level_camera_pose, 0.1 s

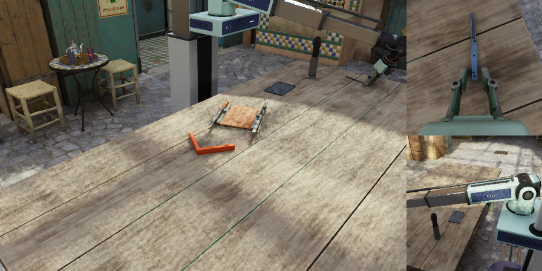R 818 585 1560, -23 87 44, 89 0 46, 29. Base. Camera 610, 0 50 87, 100 0 0
R705646640477587544589500546029 B500500500

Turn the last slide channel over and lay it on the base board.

R705647640
